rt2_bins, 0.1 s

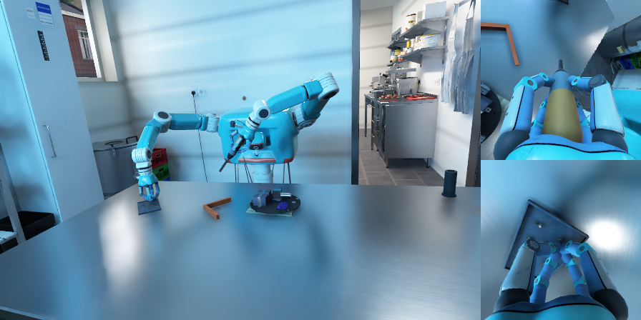R 577 -387 20, 2 7 -100, -46 88 6, 2, tips 0 -9 119, 5 0 120, 0 7 121, -5 0 120. L 424 0 223, -2 -63 -77, 0 -77 63, 27, tips 0 22 122, 21 0 122, 0 -18 122, -19 0 123. Base. Camera 1597 447 483, -91 -33 -24, -32 94 -9

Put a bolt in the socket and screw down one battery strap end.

0 130 130 137 127 129 128 255 128 128 128 129 128 129 128 129 129 127 128 129 128 128 128 128 128 128 230 128 128 128 128 128 128 128 128 128 128 128 128 128 128 128
